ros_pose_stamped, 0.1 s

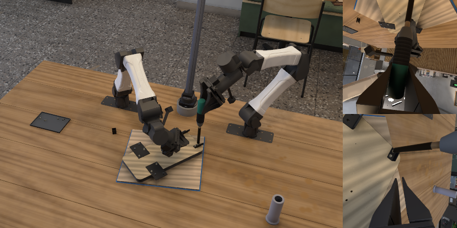R 293 78 85, -25 69 -68, -13 68 73, 10. L 231 119 214, 58 -61 -53, 72 69 -1, 30. Camera 1355 363 1150, -73 -24 -64, -32 95 1
right_pose: {position: {x: 0.2929, y: 0.0782, z: 0.0849}, orientation: {x: 0.109, y: -0.911, z: -0.388, w: 0.092}}
right_gripper: {position: 0.0101}
left_pose: {position: {x: 0.2313, y: 0.1194, z: 0.2139}, orientation: {x: 0.342, y: 0.807, z: -0.194, w: 0.441}}
left_gripper: {position: 0.0298}

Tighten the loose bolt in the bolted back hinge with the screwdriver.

left_pose: {position: {x: 0.2328, y: 0.1173, z: 0.2106}, orientation: {x: 0.345, y: 0.810, z: -0.191, w: 0.434}}
left_gripper: {position: 0.0198}
